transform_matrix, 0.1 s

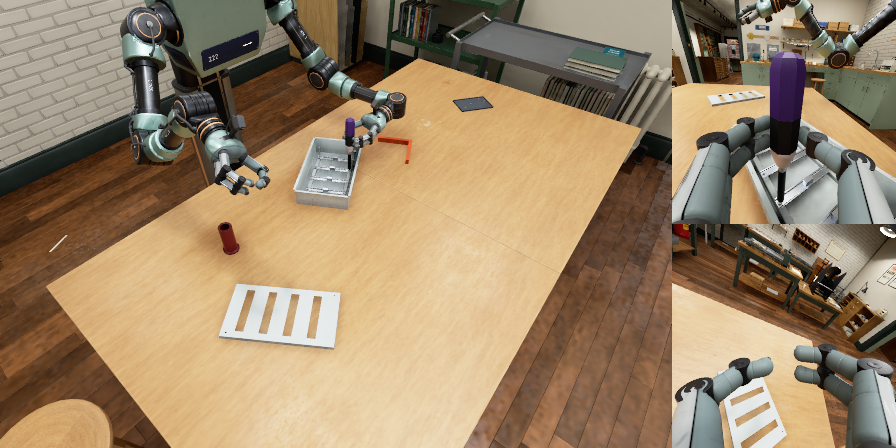R 701 -400 364, 92 -14 -36, 6 -87 49, 20, tips 0 -19 129, 12 18 131, -12 18 131. L 534 117 147, -7 -99 -11, -100 7 0, 24, tips 0 21 145, 12 -20 146, -12 -20 146. Base. Camera 1212 -739 877, -46 52 -72, 76 65 -1
right matrix: 0.382 0.057 0.923 0.701 0.470 -0.871 -0.140 -0.400 0.796 0.487 -0.359 0.364; gripper: 0.020; thumb: 0.000 -0.019 0.129; index: 0.012 0.018 0.131; middle: -0.012 0.018 0.131
left matrix: -0.006 -0.998 -0.070 0.534 -0.108 0.070 -0.992 0.117 0.994 0.001 -0.108 0.147; gripper: 0.024; thumb: 0.000 0.021 0.145; index: 0.012 -0.020 0.146; middle: -0.012 -0.020 0.146
base: 0.000 0.000 0.000

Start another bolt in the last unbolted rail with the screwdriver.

right matrix: 0.381 0.057 0.923 0.701 0.470 -0.871 -0.140 -0.400 0.796 0.487 -0.359 0.364; thumb: 0.000 -0.018 0.129; index: 0.012 0.017 0.131; middle: -0.012 0.017 0.131
left matrix: -0.008 -0.998 -0.070 0.535 -0.107 0.070 -0.992 0.117 0.994 0.000 -0.107 0.170; gripper: 0.010; thumb: 0.000 -0.001 0.136; index: 0.012 -0.002 0.140; middle: -0.012 -0.003 0.140
